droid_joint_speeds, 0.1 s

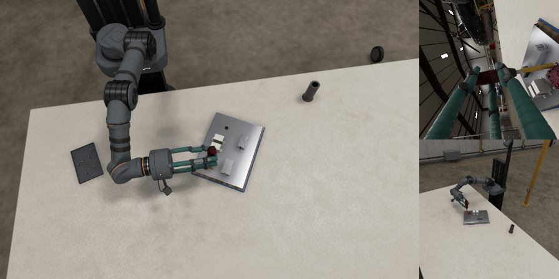R joints -47 57 67 62 42 121 70, 642 324 176, 0 100 -1, 50 0 -87, 45. Torso joints 595. Base. Camera 935 288 1002, -40 4 -92, 14 99 -2

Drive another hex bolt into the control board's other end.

[0.01, 0.00, 0.01, 0.00, 0.00, 0.00, -0.02, 0.77, 0.000, 0.000, 0.000, 0.00]
